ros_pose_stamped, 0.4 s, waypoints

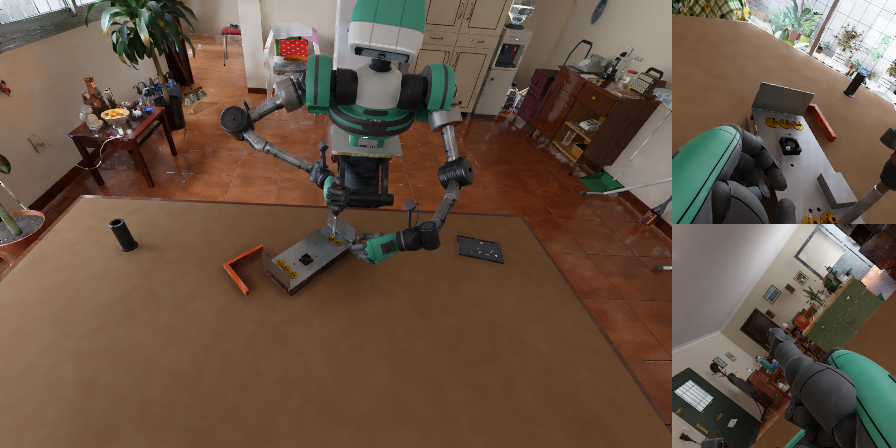R 461 -71 987, 48 87 9, 86 -49 12, 0, tips 66 94 80, 22 37 69, 5 32 58, -11 29 55, -28 36 68. L 509 -71 854, -61 -61 -50, -71 71 0, 1, tips 18 -35 106, 18 -59 107, 6 -43 74, -10 -40 66, -22 -39 60. Base. Camera 1157 -175 1515, -74 5 -68, 1 100 7
right_pose: {position: {x: 0.4610, y: -0.0710, z: 0.9875}, orientation: {x: -0.558, y: -0.379, z: -0.658, w: 0.335}}
right_gripper: {position: 0.0000}
right_thumb: {thumb_x: 0.0662, thumb_y: 0.0941, thumb_z: 0.0797}
right_index: {index_x: 0.0217, index_y: 0.0366, index_z: 0.0688}
right_middle: {middle_x: 0.0053, middle_y: 0.0317, middle_z: 0.0579}
right_ring: {ring_x: -0.0113, ring_y: 0.0294, ring_z: 0.0548}
right_little: {little_x: -0.0275, little_y: 0.0361, little_z: 0.0677}
left_pose: {position: {x: 0.5094, y: -0.0706, z: 0.8545}, orientation: {x: 0.332, y: -0.800, z: 0.192, w: 0.462}}
left_gripper: {position: 0.0009}
left_thumb: {thumb_x: 0.0176, thumb_y: -0.0352, thumb_z: 0.1064}
left_index: {index_x: 0.0185, index_y: -0.0586, index_z: 0.1075}
left_middle: {middle_x: 0.0064, middle_y: -0.0434, middle_z: 0.0742}
left_ring: {ring_x: -0.0098, ring_y: -0.0399, ring_z: 0.0660}
left_little: {little_x: -0.0216, little_y: -0.0388, little_z: 0.0597}
base: {forward: 0.0000, left: 0.0000, turn_left: 0.000}

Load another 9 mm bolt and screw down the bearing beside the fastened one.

right_pose: {position: {x: 0.4605, y: -0.0705, z: 0.9836}, orientation: {x: -0.559, y: -0.380, z: -0.657, w: 0.334}}
right_thumb: {thumb_x: 0.0640, thumb_y: 0.0953, thumb_z: 0.0797}
right_index: {index_x: 0.0221, index_y: 0.0374, index_z: 0.0651}
right_middle: {middle_x: 0.0052, middle_y: 0.0349, middle_z: 0.0568}
right_ring: {ring_x: -0.0112, ring_y: 0.0316, ring_z: 0.0521}
right_little: {little_x: -0.0280, little_y: 0.0370, little_z: 0.0649}
left_pose: {position: {x: 0.5093, y: -0.0705, z: 0.8546}, orientation: {x: 0.332, y: -0.800, z: 0.192, w: 0.462}}
left_thumb: {thumb_x: 0.0174, thumb_y: -0.0355, thumb_z: 0.1063}
left_index: {index_x: 0.0184, index_y: -0.0587, index_z: 0.1075}
left_middle: {middle_x: 0.0063, middle_y: -0.0434, middle_z: 0.0735}
left_ring: {ring_x: -0.0098, ring_y: -0.0399, ring_z: 0.0661}
left_little: {little_x: -0.0216, little_y: -0.0388, little_z: 0.0598}
base: {forward: 0.0000, left: -0.0001, turn_left: 0.000}
